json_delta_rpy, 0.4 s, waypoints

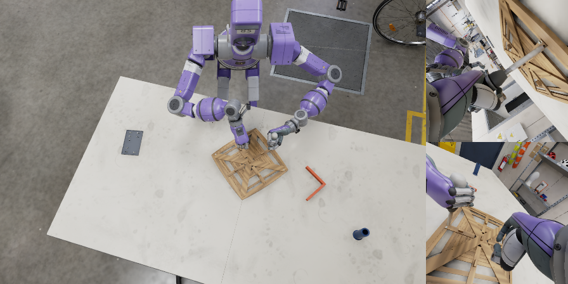R 500 0 138, 0 0 -100, 94 34 0, 0, tips 17 36 106, 18 58 108, 6 43 74, -10 40 66. L 546 145 153, 96 -26 -6, 26 96 6, 0, tips 35 -63 103, 20 -37 69, 5 -35 68, -9 -33 62. Base. Camera 1170 -88 1689, -40 -4 -92, -1 100 -3

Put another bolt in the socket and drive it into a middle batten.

{"right": {"position": {"x": 0.0, "y": -0.1, "z": 0.0}, "thumb": {"thumb_x": 0.4, "thumb_y": 0.2, "thumb_z": 0.3}, "index": {"index_x": -0.3, "index_y": -0.2, "index_z": -0.2}, "middle": {"middle_x": 0.0, "middle_y": 0.5, "middle_z": -0.4}, "ring": {"ring_x": 0.0, "ring_y": 0.0, "ring_z": 0.1}}, "left": {"position": {"x": 0.0, "y": 0.2, "z": -3.9}, "rotation": {"roll": -0.1, "pitch": 0.1, "yaw": 0.0}, "thumb": {"thumb_x": -1.4, "thumb_y": -1.1, "thumb_z": -0.4}, "index": {"index_x": 2.0, "index_y": -9.0, "index_z": -13.0}, "middle": {"middle_x": -0.4, "middle_y": -9.0, "middle_z": -8.9}, "ring": {"ring_x": -0.7, "ring_y": -8.0, "ring_z": -8.0}}, "base": {"forward": 0.1, "left": 0.1, "turn_left": 0.0}}
